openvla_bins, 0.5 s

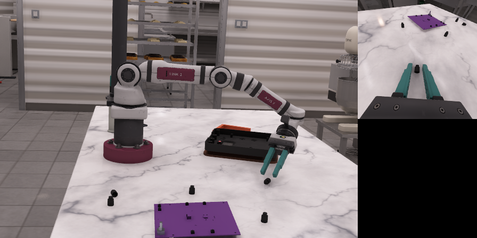R 276 161 1436, -46 70 -55, -85 -16 51, 27. Camera 498, 5 -97 -22

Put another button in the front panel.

127 134 130 128 129 128 87
